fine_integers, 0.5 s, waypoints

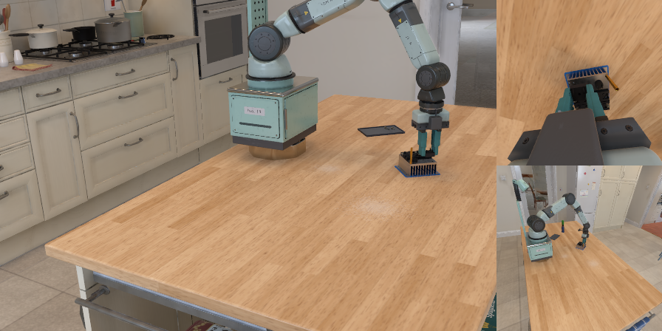R 514 5 72, 0 1 -100, -79 -62 0, 28. Camera 955 -1665 642, -51 79 -34, 85 53 -4
51400,457,7151,-28196,13676,131,2787

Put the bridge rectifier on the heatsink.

51383,458,6624,-28195,13647,140,31
